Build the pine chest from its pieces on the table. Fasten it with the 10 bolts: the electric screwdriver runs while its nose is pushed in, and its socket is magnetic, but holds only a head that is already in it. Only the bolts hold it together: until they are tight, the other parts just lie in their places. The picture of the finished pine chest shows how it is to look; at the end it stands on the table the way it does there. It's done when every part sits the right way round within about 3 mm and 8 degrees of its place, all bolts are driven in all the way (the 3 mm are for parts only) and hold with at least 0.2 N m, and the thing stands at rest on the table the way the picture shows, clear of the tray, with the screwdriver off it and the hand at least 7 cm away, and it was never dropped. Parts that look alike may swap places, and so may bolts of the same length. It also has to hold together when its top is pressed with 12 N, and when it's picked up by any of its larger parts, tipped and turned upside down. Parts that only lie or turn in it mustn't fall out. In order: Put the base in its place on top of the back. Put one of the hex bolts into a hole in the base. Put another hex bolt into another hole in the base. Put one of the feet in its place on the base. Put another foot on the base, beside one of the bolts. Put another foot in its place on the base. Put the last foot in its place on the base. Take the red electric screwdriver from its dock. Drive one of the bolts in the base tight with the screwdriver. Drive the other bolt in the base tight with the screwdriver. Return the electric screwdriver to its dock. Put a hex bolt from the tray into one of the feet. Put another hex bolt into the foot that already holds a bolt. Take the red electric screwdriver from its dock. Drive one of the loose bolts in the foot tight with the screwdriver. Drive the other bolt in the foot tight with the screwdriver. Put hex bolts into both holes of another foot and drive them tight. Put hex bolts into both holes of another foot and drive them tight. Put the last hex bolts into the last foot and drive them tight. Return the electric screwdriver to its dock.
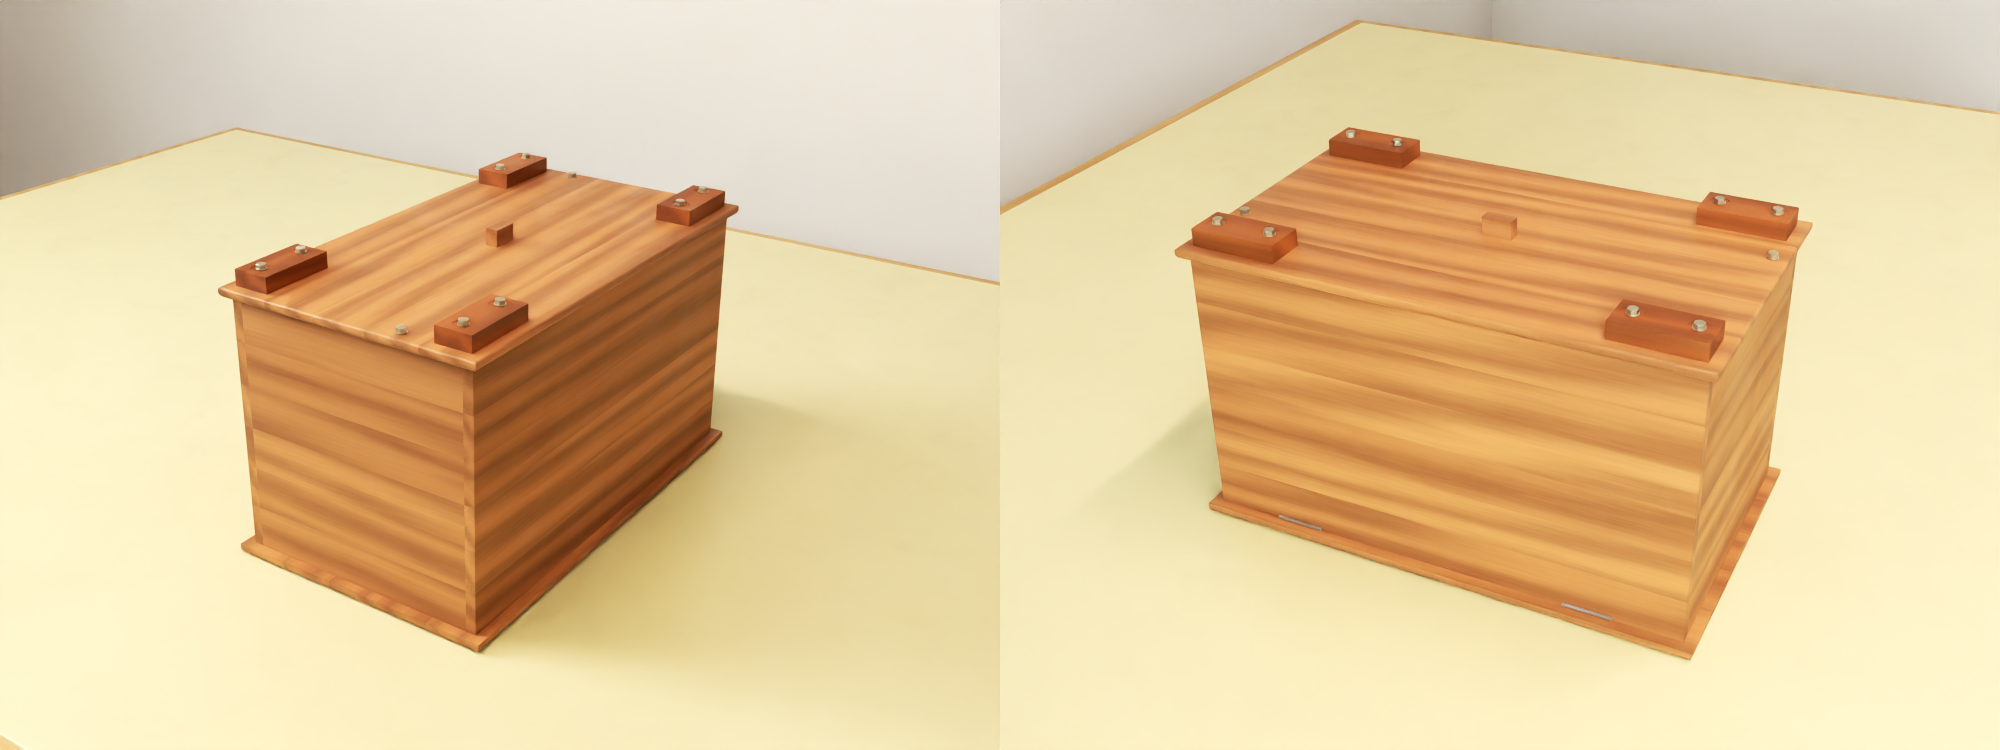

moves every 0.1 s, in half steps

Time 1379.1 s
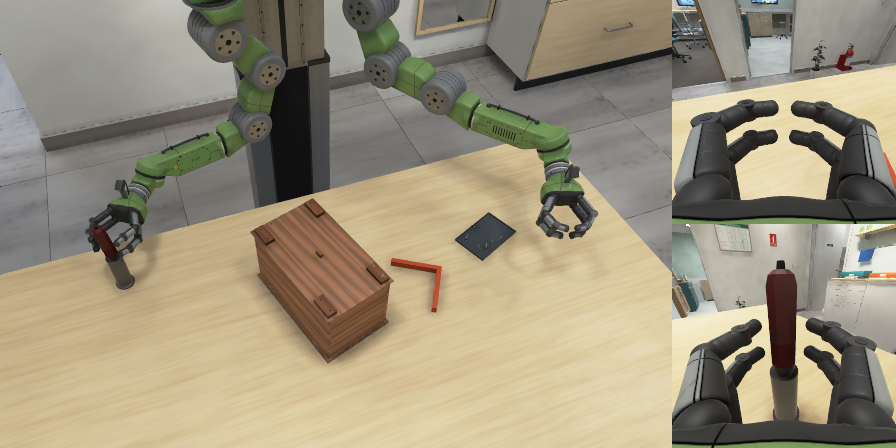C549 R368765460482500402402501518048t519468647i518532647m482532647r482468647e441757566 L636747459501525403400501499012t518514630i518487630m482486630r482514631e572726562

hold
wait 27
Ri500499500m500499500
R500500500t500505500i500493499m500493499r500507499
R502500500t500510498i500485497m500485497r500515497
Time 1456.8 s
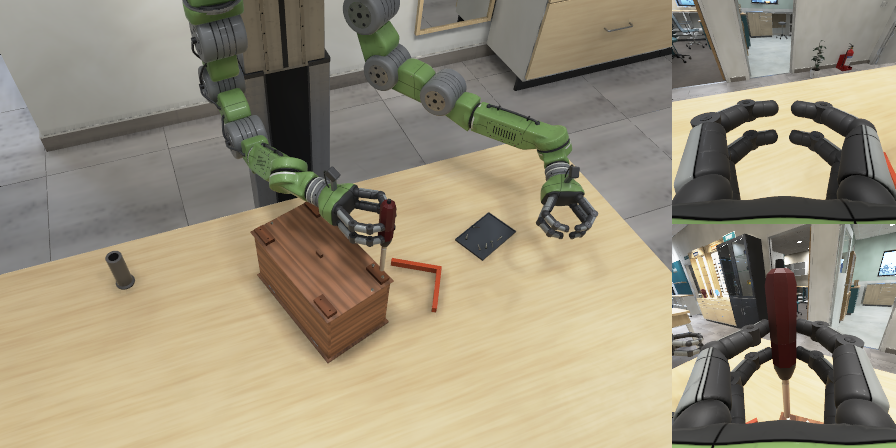C549 R527712434581494442442503419022t519480645i518518645m482519645r482480645e443745535 L636748459501525403400501499012t518514630i518487630m482486630r482514631e571727562

R479468519500478500500
R476478520500476500500
R479488519498476500500
R483500516498482500500
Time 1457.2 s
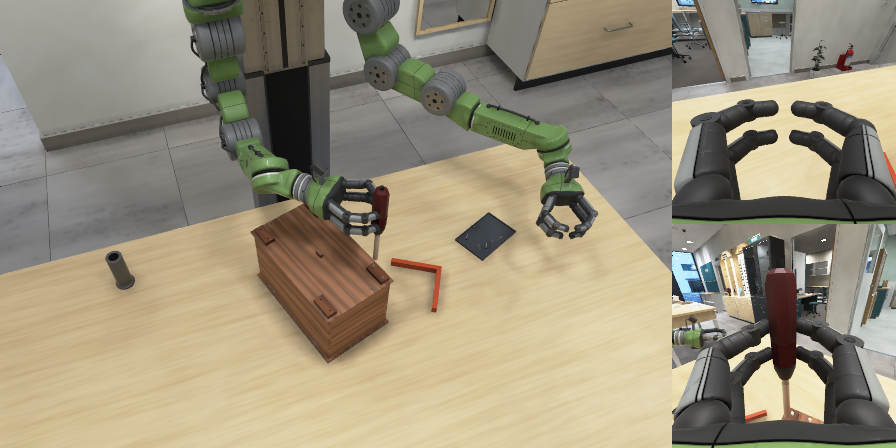C549 R524709438589494454454502411022t519480645i518518645m482519645r482480645e442744532 L636748459501525403400501499012t518514630i518487630m482486630r482514631e571727562

R490504511500488500500
R493504507500492500500
hold
hold
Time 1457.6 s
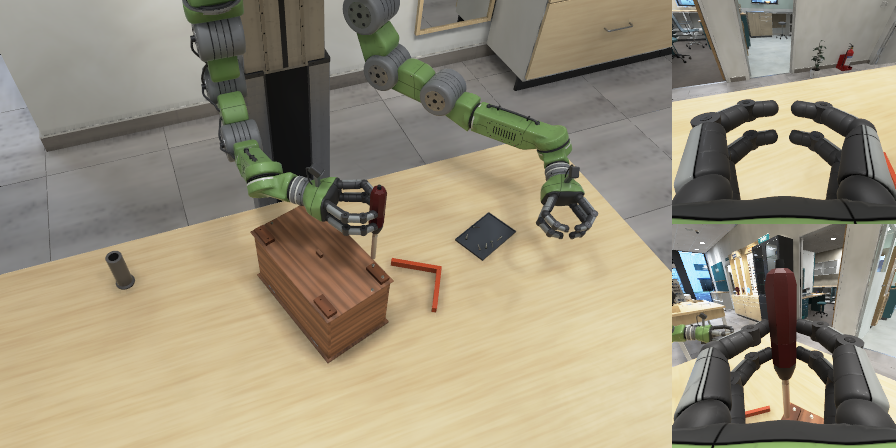C549 R523710439591494460460502408022t519480645i518518645m482519645r482480645e441745531 L636748459501525403400501499012t518514630i518487630m482486630r482514631e571727562

R498498502
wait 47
R498500502
R498506502500500498500
R498514502
R498518502
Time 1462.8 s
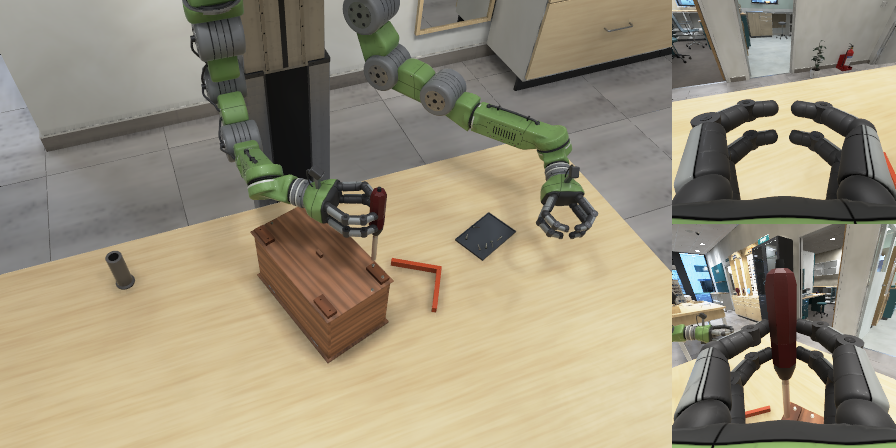C549 R523712439591494460460503408022t519480645i518518645m482519645r482480645e441745532 L636748459501525403400501499012t518514630i518487630m482486630r482514631e571727562

R497516504
R497516504
R498514502
hold
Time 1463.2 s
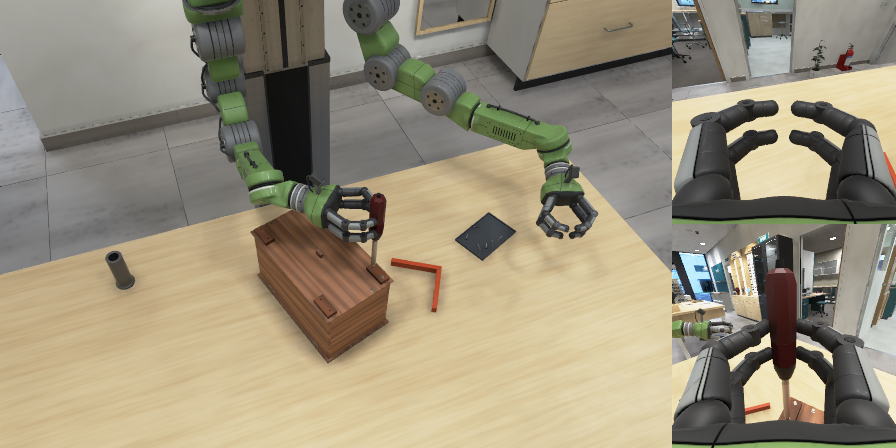C549 R523716439591494460460503408022t519480645i518518645m482519645r482480645e440747533 L636748459501525403400501499012t518514630i518487630m482486630r482514631e571727562

R496498501
hold
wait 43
R498498502
R498500502
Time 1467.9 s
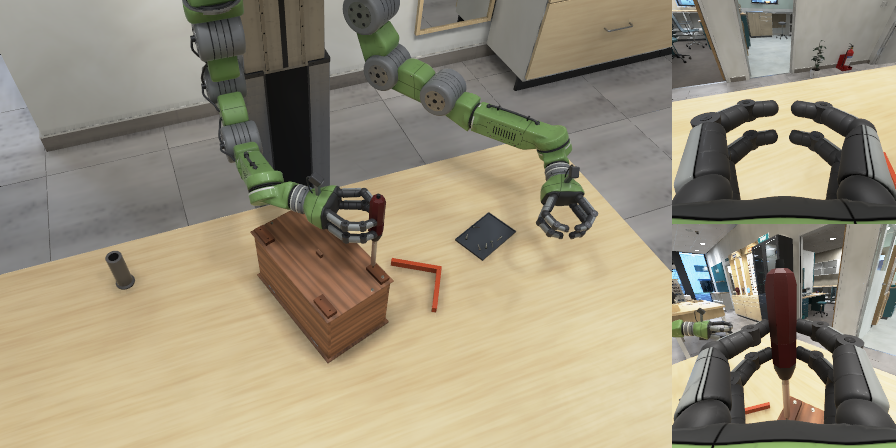C549 R523716439591494460460503408022t519480645i518518645m482519645r482480645e440747533 L636748459501525403400501499012t518514630i518487630m482486630r482514631e571727562

R498502502
R498502502
hold
R498500502
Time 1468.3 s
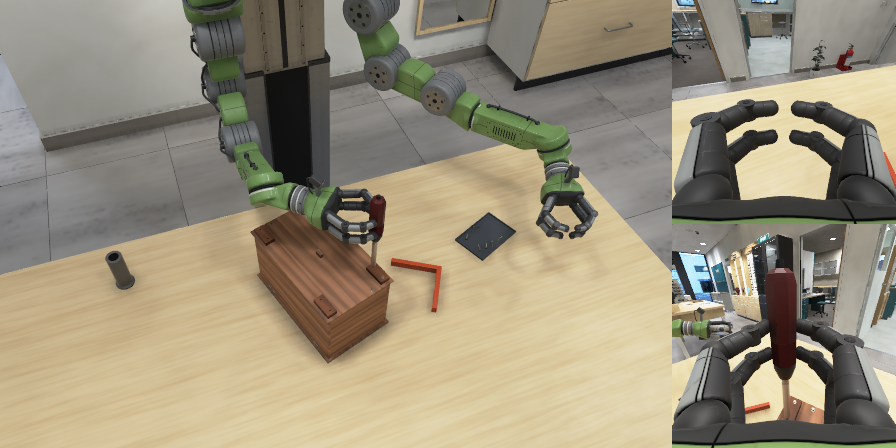C549 R523717439591494460460503408022t519480645i518518645m482519645r482480645e440747533 L636748459501525403400501499012t518514630i518487630m482486630r482514631e571727562

hold
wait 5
Re503508496
hold
hold
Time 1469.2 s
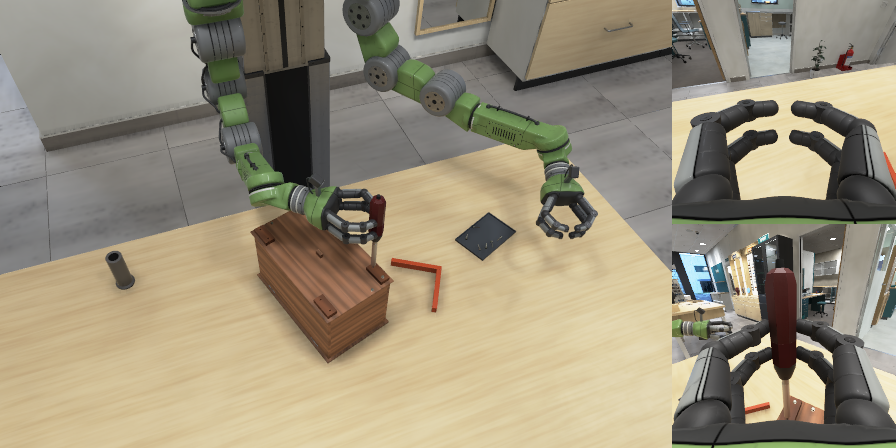C549 R523717439591493460460503409022t519480645i518518645m482519645r482480645e441748532 L636748459501525403400501499012t518514630i518487630m482486630r482514631e571728562

hold
hold
hold
hold
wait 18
